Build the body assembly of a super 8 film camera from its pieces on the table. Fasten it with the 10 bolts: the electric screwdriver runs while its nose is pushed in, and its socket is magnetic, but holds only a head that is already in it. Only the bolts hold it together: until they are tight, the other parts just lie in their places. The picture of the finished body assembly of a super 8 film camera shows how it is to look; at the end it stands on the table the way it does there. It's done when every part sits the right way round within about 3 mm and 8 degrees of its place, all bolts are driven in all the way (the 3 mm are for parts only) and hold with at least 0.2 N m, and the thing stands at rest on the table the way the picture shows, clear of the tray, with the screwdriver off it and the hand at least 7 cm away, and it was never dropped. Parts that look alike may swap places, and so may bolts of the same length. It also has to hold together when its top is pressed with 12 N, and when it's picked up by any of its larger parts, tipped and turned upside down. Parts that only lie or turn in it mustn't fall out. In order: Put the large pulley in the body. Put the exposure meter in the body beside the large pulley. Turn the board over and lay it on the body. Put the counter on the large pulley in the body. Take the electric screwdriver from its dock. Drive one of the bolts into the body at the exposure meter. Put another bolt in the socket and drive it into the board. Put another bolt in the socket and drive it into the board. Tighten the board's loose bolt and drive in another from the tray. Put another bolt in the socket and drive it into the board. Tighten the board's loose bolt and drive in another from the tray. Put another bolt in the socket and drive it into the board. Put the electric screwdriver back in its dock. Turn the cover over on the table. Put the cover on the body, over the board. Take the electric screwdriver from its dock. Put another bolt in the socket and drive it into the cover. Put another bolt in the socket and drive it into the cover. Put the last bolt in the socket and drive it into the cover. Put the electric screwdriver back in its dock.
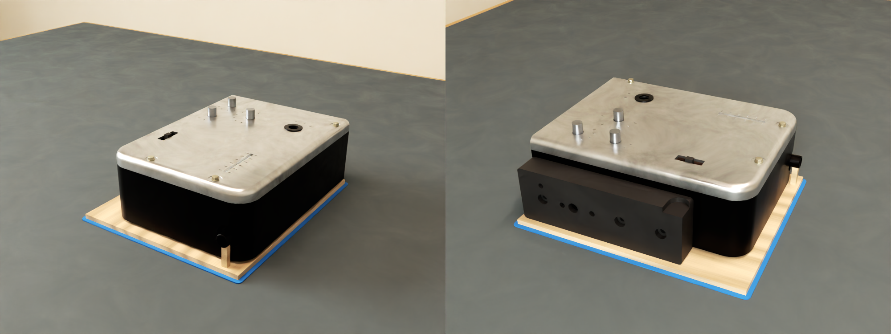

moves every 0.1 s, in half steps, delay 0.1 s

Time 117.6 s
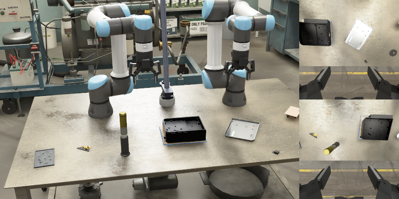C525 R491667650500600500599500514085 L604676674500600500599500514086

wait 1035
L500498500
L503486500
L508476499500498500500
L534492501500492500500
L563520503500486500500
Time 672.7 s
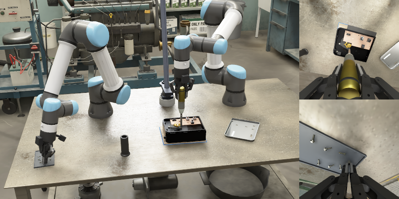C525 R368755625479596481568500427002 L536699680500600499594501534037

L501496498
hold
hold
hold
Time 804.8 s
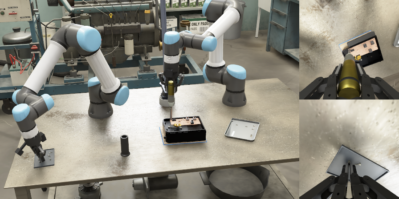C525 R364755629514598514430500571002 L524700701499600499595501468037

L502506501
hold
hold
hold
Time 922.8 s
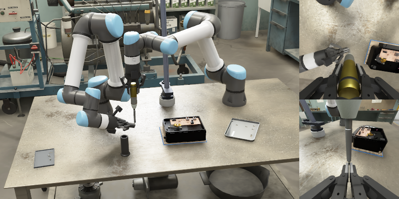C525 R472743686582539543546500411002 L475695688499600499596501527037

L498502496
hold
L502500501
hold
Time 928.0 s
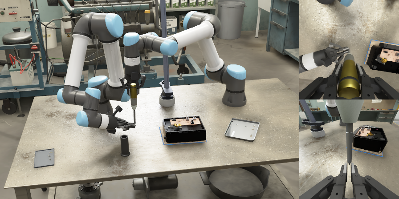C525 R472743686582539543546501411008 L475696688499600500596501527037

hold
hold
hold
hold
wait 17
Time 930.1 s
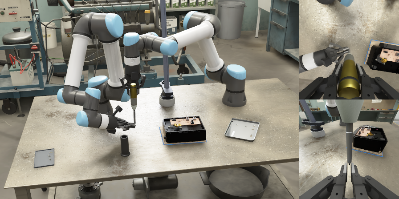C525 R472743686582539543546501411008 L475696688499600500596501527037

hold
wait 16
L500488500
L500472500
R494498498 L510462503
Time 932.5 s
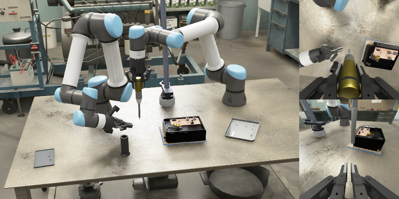C525 R465741684582539542546500411008 L486688690499600499596501527037

R460474479 L591492517
R474474485 L591490520
R483480492500498500500 L593490521
R491486495 L595492520
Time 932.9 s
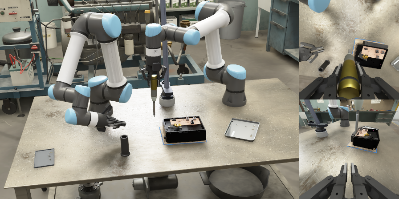C525 R459736680582539543546500411008 L506687694499600499596502527037

L598492520
L597496519
L592500518
L589500518
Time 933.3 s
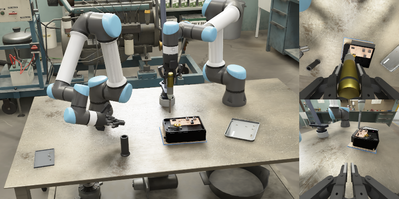C525 R458735680582539543546500411008 L525686698498600499596502526037

L591494520
L591490520
L591490517
L586494516
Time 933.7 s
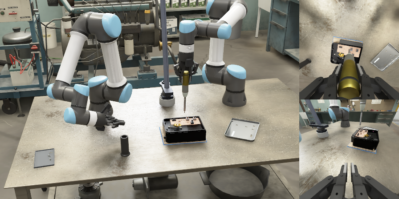C525 R458735680582539543546500411008 L547686702498600499596502526037

L576500516
L553508513
L526516505
L509516502
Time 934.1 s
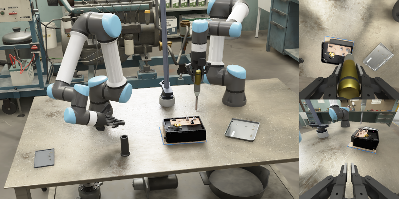C525 R458735680582539543546500411008 L559688705499600500596501527037

L503508500
hold
hold
hold
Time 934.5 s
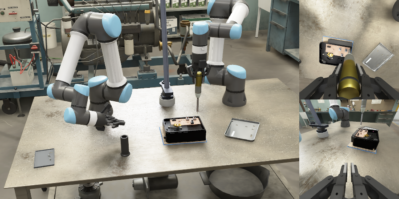C525 R458735680581539543547500411008 L560689705499600500596501527037

hold
hold
hold
hold
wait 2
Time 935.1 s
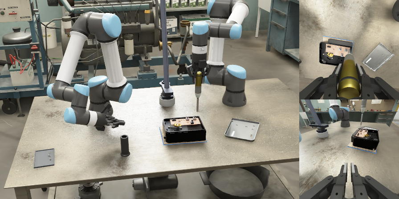C525 R458735680581539543547500411008 L559689705499600500596501527037

hold
hold
hold
hold
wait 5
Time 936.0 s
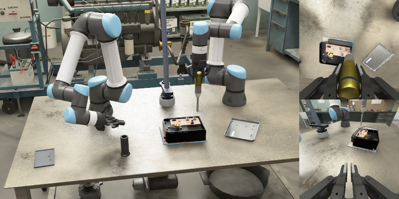C525 R458735680581539543547500411008 L559689705499600500596501527037

hold
hold
hold
hold
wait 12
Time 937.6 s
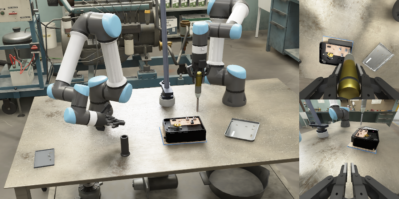C525 R458735680581539543547500411008 L559689705499600500596501527037

hold
hold
hold
hold
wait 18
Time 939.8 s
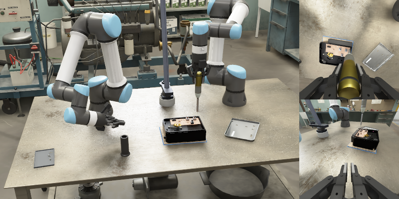C525 R458735680581539543547500411008 L559689705499600500596501527037

hold
hold
hold
hold
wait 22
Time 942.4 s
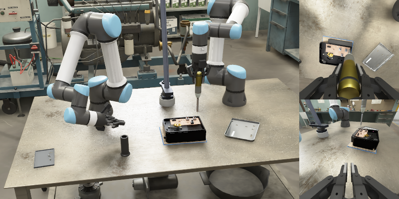C525 R458735680581539543547500411008 L559689705499600500596501527037

hold
hold
hold
hold
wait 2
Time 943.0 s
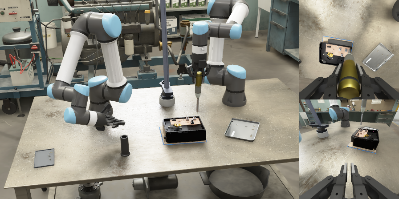C525 R458735680581539543547500411008 L559689705499600500596501527037

hold
hold
hold
hold
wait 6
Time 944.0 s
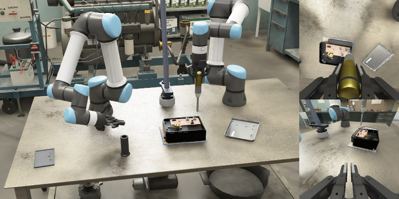C525 R458735680581539543547500411008 L559689705499600500596501527037

hold
hold
hold
hold
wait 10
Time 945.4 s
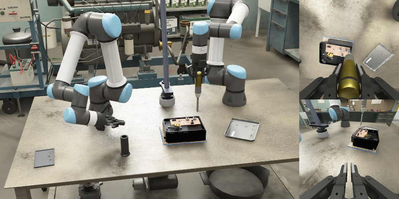C525 R458735680581539543547500411008 L559689705499600500596501527037

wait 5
L500506497
L500516497
L501524498
L501524498
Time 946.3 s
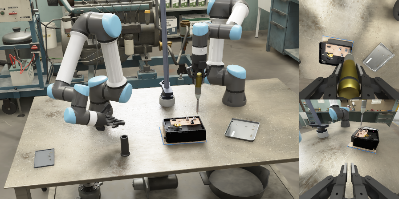C525 R458735680581539543547500411008 L559691705499600500596501527037

L501520498
L500512497
L500504497
L501502498
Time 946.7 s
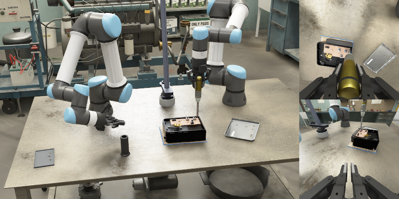C525 R458735680581539543547500411008 L560696704499600500596501527037

hold
L502500501
L502500501
L501500498
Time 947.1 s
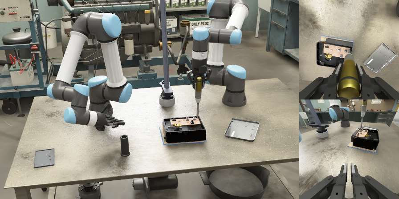C525 R458735680581539543547500411008 L560696704499600500596501527037

hold
L498500499
hold
L499498502
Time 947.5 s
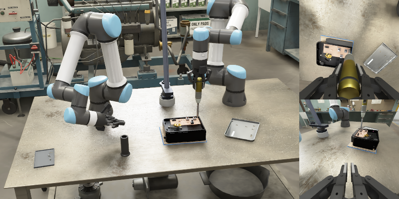C525 R458735680581539543547500411008 L560697704499600500596501527037

hold
L502496501
L503498500
hold
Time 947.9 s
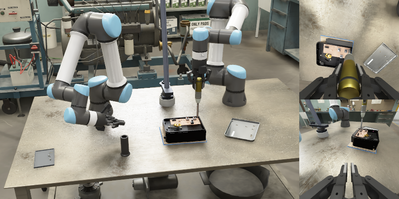C525 R458735680581539543547500411008 L560697704499600499596501527037

hold
hold
hold
hold
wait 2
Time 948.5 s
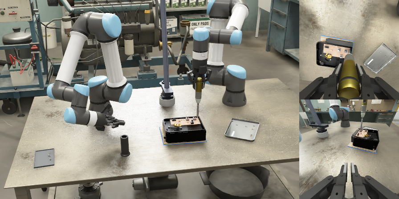C525 R458735680581539543547500411008 L560697704499600500596501527037

hold
hold
hold
hold
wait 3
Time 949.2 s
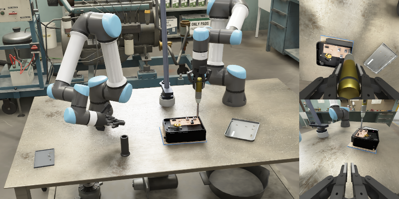C525 R458735680581539543547500411008 L560697704499600500596501527037

hold
hold
hold
hold
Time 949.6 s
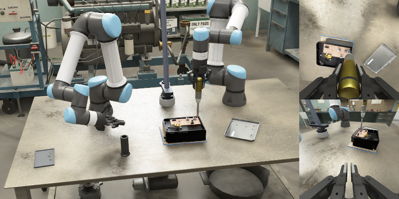C525 R458735680581539543547500411008 L560697704499600500596501527037

hold
hold
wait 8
L500500500
L499502502
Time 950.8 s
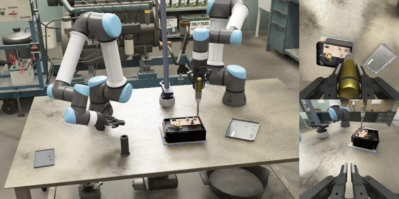C525 R458735680581539543547500411008 L560697704499600500596501527037

L499502502
L500502500
L500502500
hold
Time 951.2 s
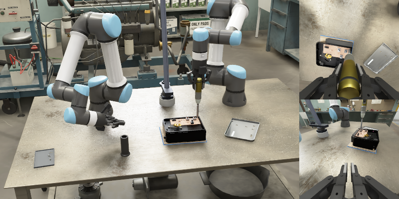C525 R458735680581539543547500411008 L560698704499600499596501527037

L502500501
hold
hold
L500500500
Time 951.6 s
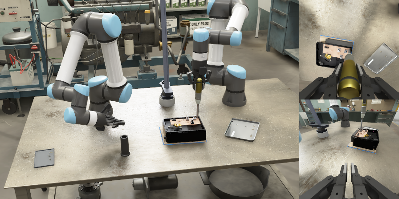C525 R458735680581539543547500411008 L560698704499600499596502527037

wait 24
L500502500
L500506500
L500508500
L500508500
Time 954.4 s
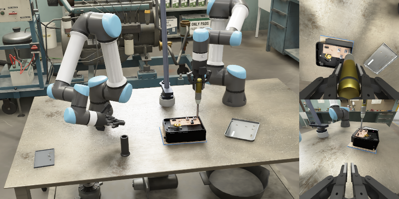C525 R458735680581539543547500411008 L560698704499600499596501527037

hold
hold
hold
L502506501
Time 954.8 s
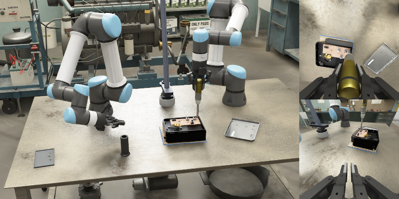C525 R458735680581539543547500411008 L560699704499600500596501527037

hold
hold
hold
hold
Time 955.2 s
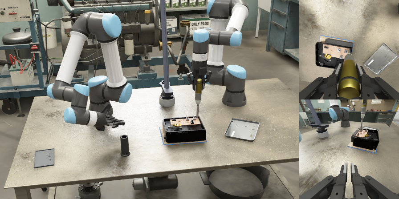C525 R458735680581539543547500411008 L560699704499600500596501527037

L500506500
hold
hold
hold
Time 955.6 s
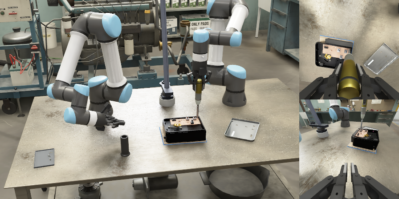C525 R458735680581539543547500411008 L560699704499600500596501527037

hold
L499506502
hold
hold
